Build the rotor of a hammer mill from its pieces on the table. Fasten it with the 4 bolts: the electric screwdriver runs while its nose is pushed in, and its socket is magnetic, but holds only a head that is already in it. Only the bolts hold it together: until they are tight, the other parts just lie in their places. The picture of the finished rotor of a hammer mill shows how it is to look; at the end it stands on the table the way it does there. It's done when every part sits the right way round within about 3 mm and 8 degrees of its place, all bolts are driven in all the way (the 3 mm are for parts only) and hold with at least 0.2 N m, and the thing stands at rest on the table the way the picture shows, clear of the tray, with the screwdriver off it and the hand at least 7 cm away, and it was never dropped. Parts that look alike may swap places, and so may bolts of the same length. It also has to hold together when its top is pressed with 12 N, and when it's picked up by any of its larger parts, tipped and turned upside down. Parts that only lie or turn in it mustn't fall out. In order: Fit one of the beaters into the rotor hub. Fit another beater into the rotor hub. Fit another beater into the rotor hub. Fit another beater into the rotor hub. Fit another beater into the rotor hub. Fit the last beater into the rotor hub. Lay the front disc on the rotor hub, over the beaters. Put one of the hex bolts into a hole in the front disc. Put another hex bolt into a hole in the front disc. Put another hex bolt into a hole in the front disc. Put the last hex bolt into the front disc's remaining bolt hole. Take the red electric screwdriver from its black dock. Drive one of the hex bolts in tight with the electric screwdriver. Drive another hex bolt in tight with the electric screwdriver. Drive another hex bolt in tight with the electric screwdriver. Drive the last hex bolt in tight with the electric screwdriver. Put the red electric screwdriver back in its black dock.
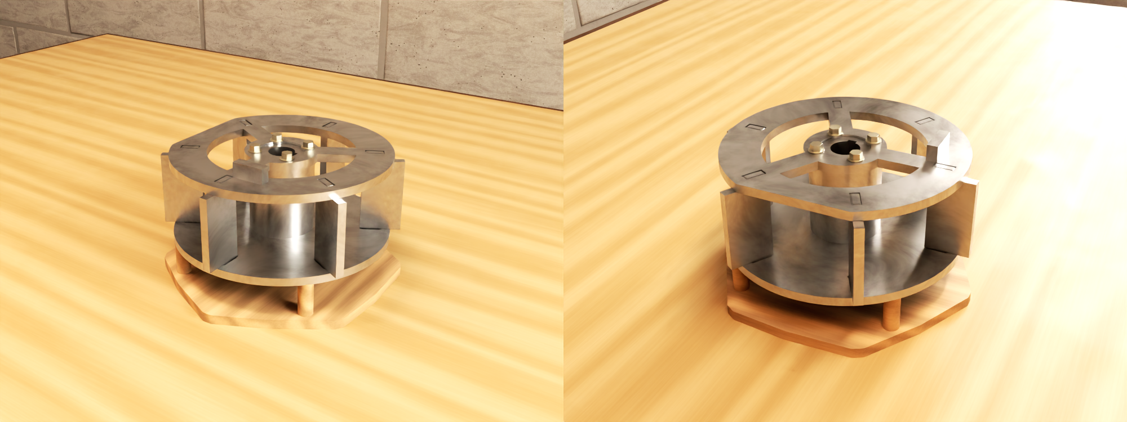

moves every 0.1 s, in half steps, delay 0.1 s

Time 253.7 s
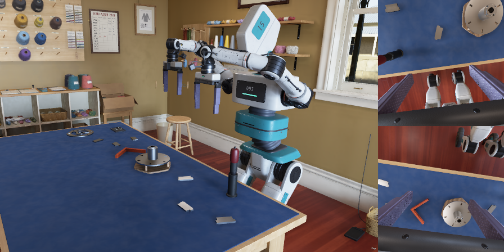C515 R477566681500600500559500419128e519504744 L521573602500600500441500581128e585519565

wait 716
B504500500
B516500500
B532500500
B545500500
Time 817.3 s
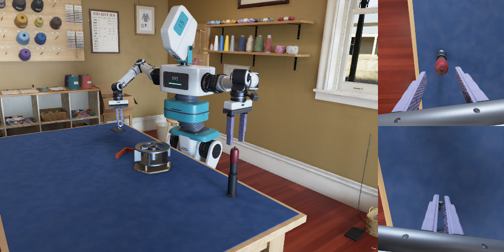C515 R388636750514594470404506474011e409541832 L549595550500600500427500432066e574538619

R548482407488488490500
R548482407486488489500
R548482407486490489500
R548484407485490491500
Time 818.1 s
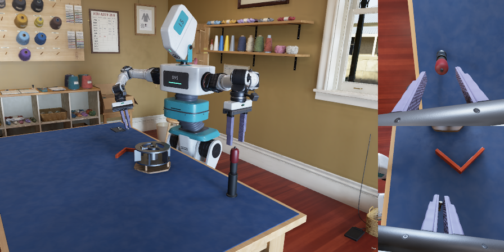C515 R410627709533584457411513456011e386553811 L549595550500600500427500432066e574538619

R544478408485492491500
R546480408485492491500
R546482408483492493500
R546482406483492493500e471522420
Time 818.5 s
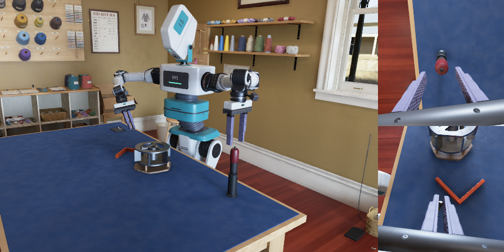C515 R420623688542576450415513448011e378559794 L549595550500600500427500432066e574538620

R546480406483492493500
R544478406483492493500
R546480408483492491500
R544482406483492493500
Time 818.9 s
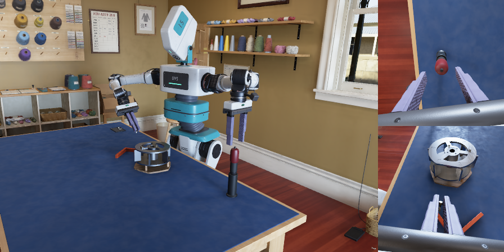C515 R429619670549568446419511442011e374563780 L549595550500600500427500432066e574539619

R544480406483492493500
R546480406483494493500
R547480404483494493500
R544482406483494495500e518520418
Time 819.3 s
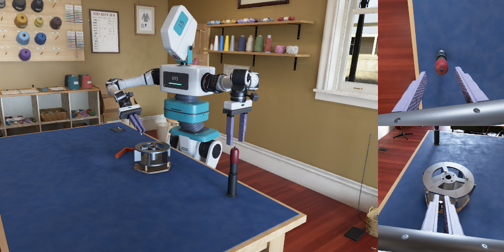C515 R441614646557557441424508435011e375571756 L549595550500600500427500432066e574539619

R542482408483494495500
R544482408483496495500
R541486412483496493500
R535500427485496495500
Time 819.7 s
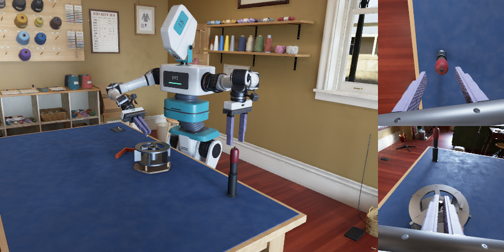C515 R452610626562547437428503431011e382576738 L550595550500600500427500432066e574539620

R525516447489498496500
R513530470
R505536485496500499500
R499530494
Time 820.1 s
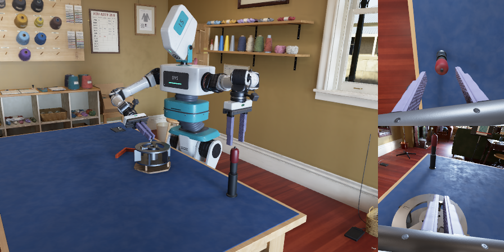C515 R456616618564542436429501430011e388584732 L549595550500600500427500432066e574538619

R498520498
hold
hold
hold
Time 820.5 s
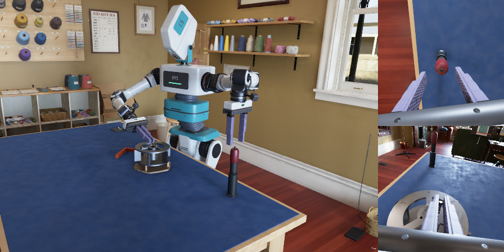C515 R455618618564542435429500430011e389585732 L549595550500600500427500432066e574538619

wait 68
R500506500
R500512500
R500514498
R500512498
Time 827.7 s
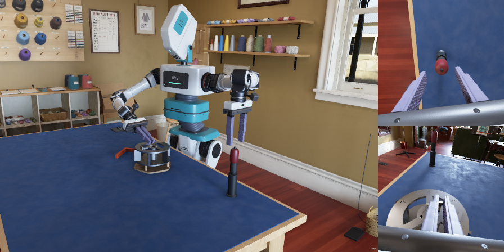C515 R455620618564542435429500430011e389586732 L549595550500600500427500432066e574538619

R500506498
R502504498
R502504498493500495500
R500502500486500487500
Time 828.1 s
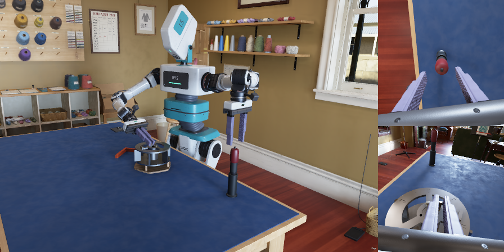C515 R456621617564541435429500430011e390589733 L550595550500600500427500432066e574538619

R498500502483502483500
R498500502483502483500
R498500502481500483500
R498498502481500483500
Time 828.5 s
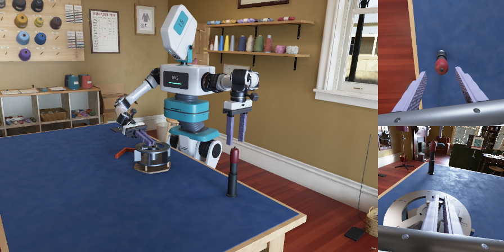C515 R455621618567526431428500430011e395598738 L549595550500600500427500432066e574539619

R498500502484500485500
R498500502490500490500
R498502502493502493500
R500502500495502495500
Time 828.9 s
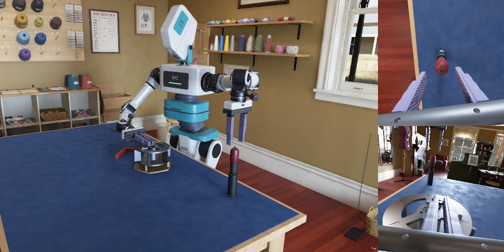C515 R454621619570510429429500430011e403608742 L549595550500600500427500432066e574538619

hold
R500500500
hold
hold
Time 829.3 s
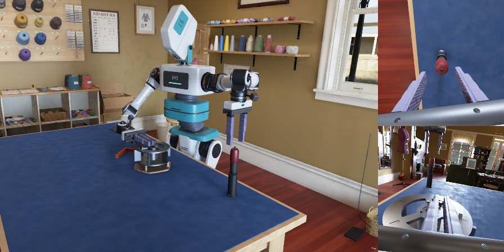C515 R454621619570508429428500430011e404609742 L549595550500600500427500432066e574538619

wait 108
R500502500
R500504500
R498506500
R498506500500500500515
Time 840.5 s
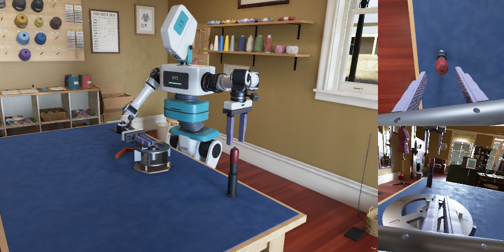C515 R454622619570508429428500430011e405609742 L549595550500600500427500432066e574538619

R498504500500500500506
hold
hold
hold
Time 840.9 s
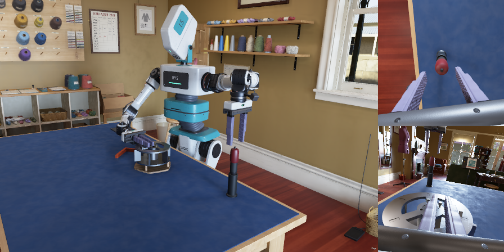C515 R454623619570508429429500430020e405609742 L549595550500600500427500432066e574538619

R500494502
R499486504
R494478509
R488472520502500502500
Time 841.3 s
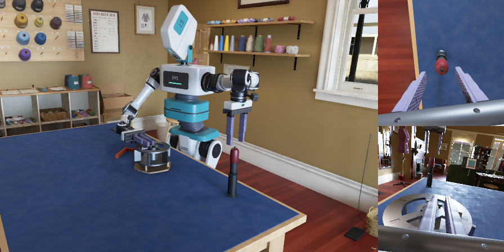C515 R454621619570508429428500430017e404609742 L549595550500600500427500432066e574538619

R481476537505498505500
R474484556509498510500
R467496574512498512500
R461506587514498515500
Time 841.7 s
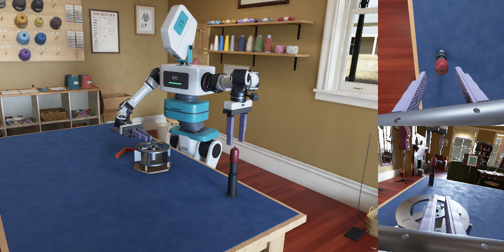C515 R449616629569515430429499430017e392602754 L549595550500600500427500432066e574538619

R460514593515496517500
R460514593515496517500
R460514593516496515500
R458514594516496515500e473444575
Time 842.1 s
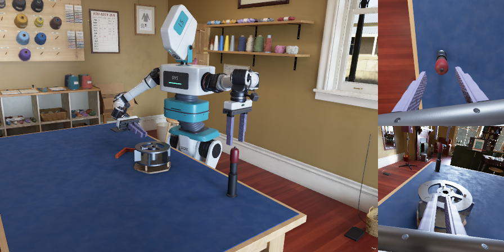C515 R440619649567532433430499429017e383591771 L549595550500600500427500432066e574539619

R460516595515494517500
R460518593515494517500
R460518593516496515500
R458516594516496515500
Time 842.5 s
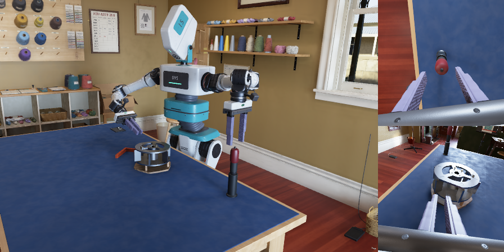C515 R430622670564548439432498427017e380578787 L549595550500600500427500432066e574538619

R457512596516496515500
R458512594517494517500
R458514594517494517500
R456514592516496515500
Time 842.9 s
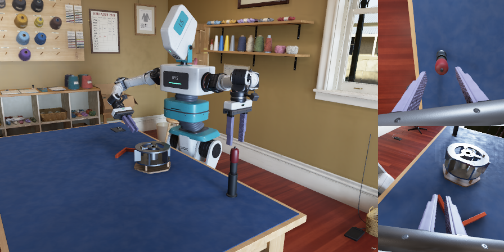C515 R421625691558562448434499425017e382566802 L549595550500600500427500432066e574538619

R456514594516496515500
R458512594516494515500
R460512595518494515500
R460512595518494515500
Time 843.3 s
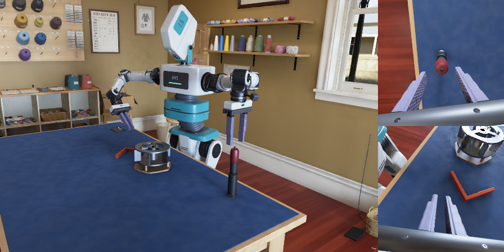C515 R411628712551574457436500423017e387552813 L549595550500600500427500432066e574538619

R458514594518496515500
R458514594518496515500
R459514597518494515500e534456528
R459514597516494515500
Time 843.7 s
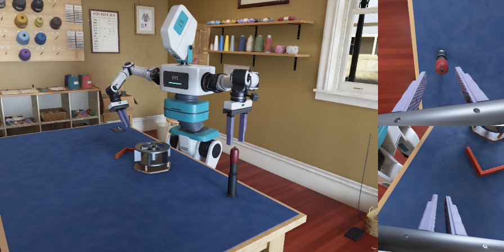C515 R402631733543585469438502421017e394540820 L549595550500600500427500432066e574539619

R457512596516496515500
R453512597518496515500
R453512597518494515500e524470514
R453510596518494513500
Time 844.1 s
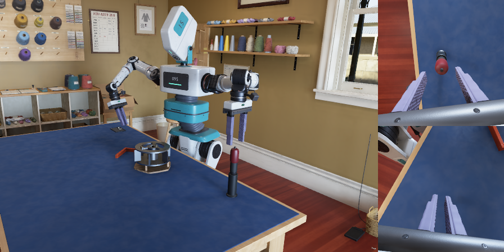C515 R392634755534592481441505420017e402531824 L549595550500600500427500432066e574539619

R453512597518496515500
R457514600520496516500
R457510596518496515500
R462510591518496513500
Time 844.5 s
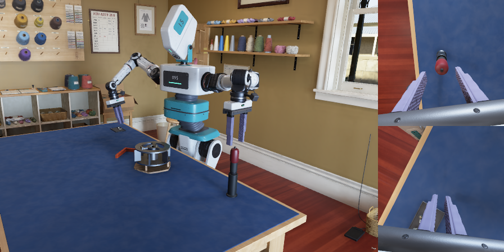C515 R381636776523597494443509418017e406525826 L550595550500600500427500432066e574538619

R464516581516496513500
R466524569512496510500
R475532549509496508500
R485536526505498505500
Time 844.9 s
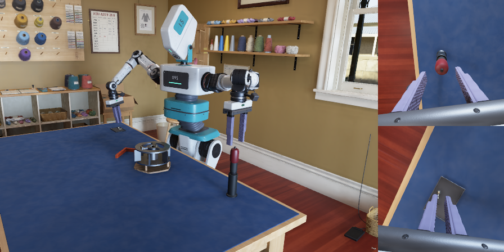C515 R374641793515599505444513418017e406524825 L550595550500600500427500432066e574538619

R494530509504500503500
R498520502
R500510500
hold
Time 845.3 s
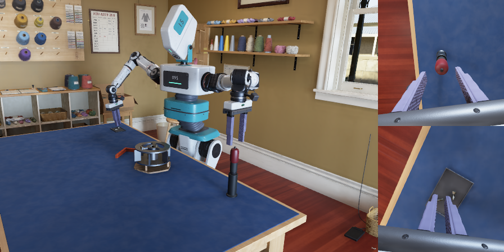C515 R372646795514599507444514418017e404526824 L549595550500600500427500432066e574538619

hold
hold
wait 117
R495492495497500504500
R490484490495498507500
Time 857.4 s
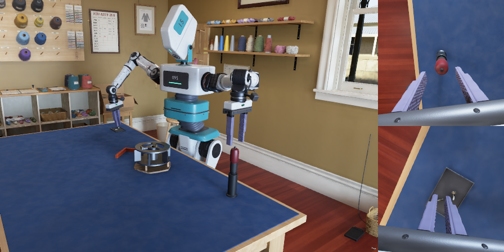C515 R372646795513599507444513418017e405525824 L549595550500600500427500432066e574538619

R482480485494496513500
R477484480491496515500
R481500483492498513500
R488516488494498509500
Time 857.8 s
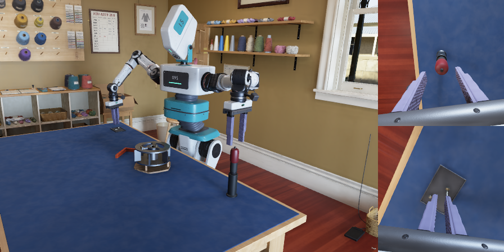C515 R368643792504600502446503416017e407523825 L550595550500600500427500432066e574538619

R495520493497498506500
R498518500
hold
R500504502
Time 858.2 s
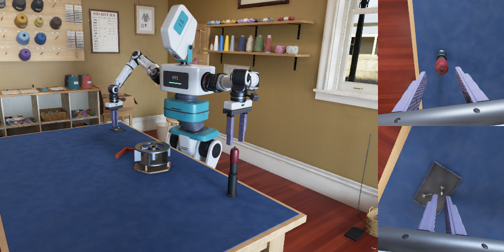C515 R367647790500600500446500416017e406524825 L549595550500600500427500432066e574538619

hold
hold
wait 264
R502500498e504506503
R511502494
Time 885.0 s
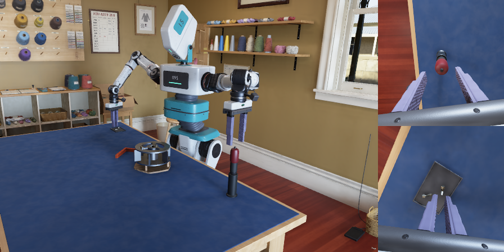C515 R367647790500600500446500416017e406525825 L549595550500600500427500432066e574539619

R520506489
R527510484
R530514481
R518518487
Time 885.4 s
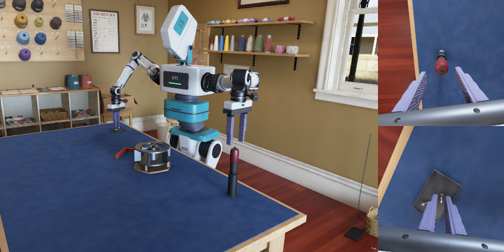C515 R373649787500600500446500416017e406525825 L549595550500600500427500432066e574539619

R507520495
R500518498
R500512498500502500500
R500506500
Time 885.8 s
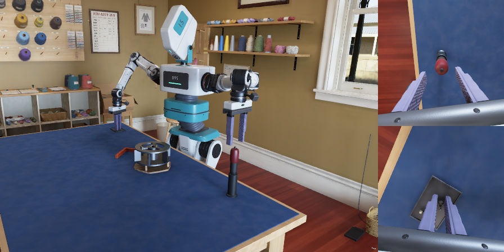C515 R374653786500600500446500416017e404527824 L549595550500600500427500432066e574539619

hold
hold
R500500500500500500483
hold
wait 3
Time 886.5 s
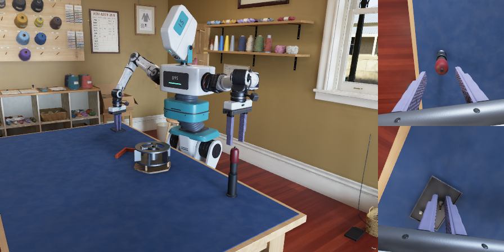C515 R374653786500600500446500416011e403527824 L549595550500600500427500432066e574539619

hold
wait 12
R500496500
R500488500
R503478496
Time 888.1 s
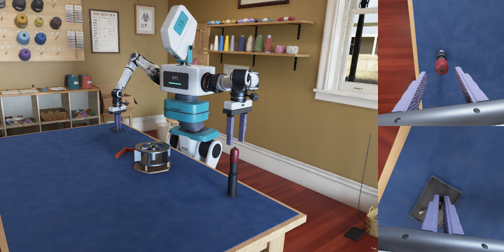C515 R374652786500600500446500416011e404526824 L549595550500600500427500432066e574539619

R506466487498498498500
R515460470497498495500
R528460452497500491500
R540466434496500489500
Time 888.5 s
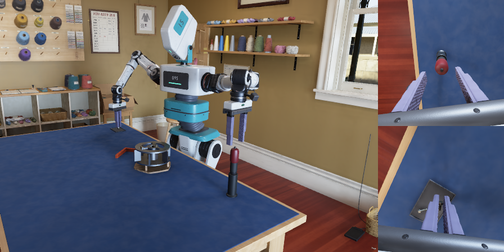C515 R377643780503600498446500416011e407523825 L549595550500600500427500432066e574539619

R548476419492498486500
R552482409491498484500
R550484407491500484500e468544495
R548482407492500485500
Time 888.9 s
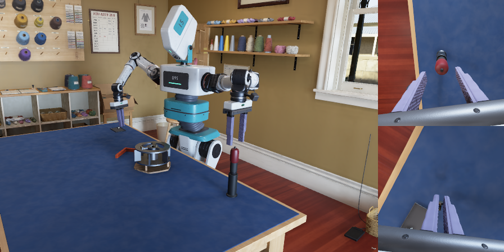C515 R388639761514599493447501415011e402529824 L549595550500600500427500432066e574538619

R548482409492498486500
R548482409490498486500
R548482409491498484500
R550482409491498484500
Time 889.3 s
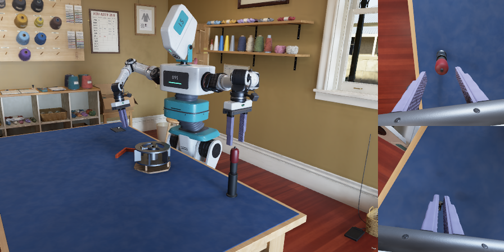C515 R399634741525596487448502414011e393542819 L550595550500600500427500432066e574538619

R550484409490500486500
R548482409492500486500
R546480408492498485500
R546480408491498484500
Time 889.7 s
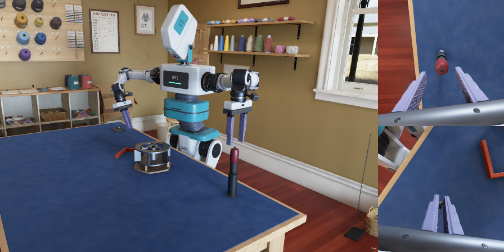C515 R410630721536592482449503414011e384558807 L550595550500600500427500432066e574538619

R546480406490498486500
R548480407490500486500
R550480409490500486500
R548480409490500486500
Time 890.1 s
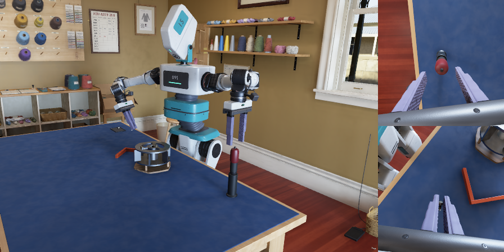C515 R421626700546586477451503413011e379573790 L549595550500600500427500432066e574538619

R548480411490500486500
R550478411490500486500
R550480411490500486500
R548480411490498486500e504526419
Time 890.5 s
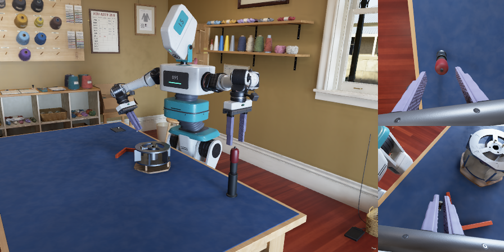C515 R432621680555579472452503413011e379582771 L549595550500600500427500432066e574538620

R548478411490498486500
R548478409490500486500
R550480409490502486500
R550482409490500486500
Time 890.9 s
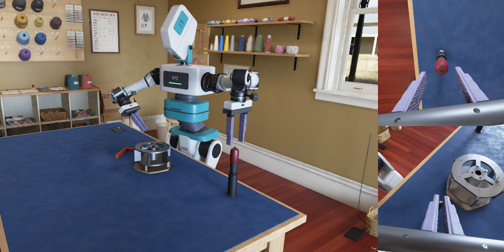C515 R443617660564570468453503412011e382587753 L549595550500600500427500432066e574538619

R546482408490500486500
R546480410490500486500
R548480411490502486500
R542488418490502488500
